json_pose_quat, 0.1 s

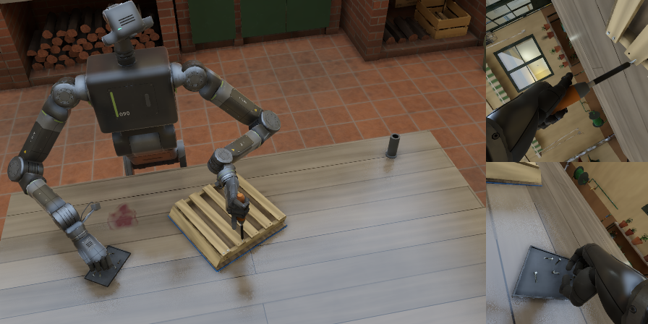R 459 -184 19, 4 3 -100, 77 63 5, 2, tips 17 35 106, 18 60 108, 6 43 74, -10 40 66, -21 39 59. L 513 341 212, 58 76 -30, -78 62 7, 0, tips 65 -96 78, 21 -31 74, 6 -28 62, -11 -27 57, -28 -41 70. Base. Camera 1534 163 1415, -72 10 -68, 18 98 -4
{"right": {"position": [0.459, -0.184, 0.019], "rotation": [0.013, 0.429, 0.903, 0.023], "gripper": 0.002, "thumb": [0.017, 0.035, 0.106], "index": [0.018, 0.060, 0.108], "middle": [0.006, 0.043, 0.074], "ring": [-0.010, 0.040, 0.066], "little": [-0.021, 0.039, 0.059]}, "left": {"position": [0.513, 0.341, 0.212], "rotation": [0.519, -0.331, 0.736, 0.282], "gripper": 0.000, "thumb": [0.065, -0.096, 0.078], "index": [0.021, -0.031, 0.074], "middle": [0.006, -0.028, 0.062], "ring": [-0.011, -0.027, 0.057], "little": [-0.028, -0.041, 0.070]}, "base": [0.000, 0.000, 0.000]}

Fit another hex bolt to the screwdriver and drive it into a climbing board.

{"right": {"thumb": [0.017, 0.036, 0.106], "index": [0.018, 0.059, 0.108], "middle": [0.006, 0.044, 0.074]}, "left": {"thumb": [0.064, -0.095, 0.080], "index": [0.021, -0.030, 0.070], "middle": [0.006, -0.031, 0.059], "ring": [-0.012, -0.029, 0.053], "little": [-0.028, -0.042, 0.069]}}
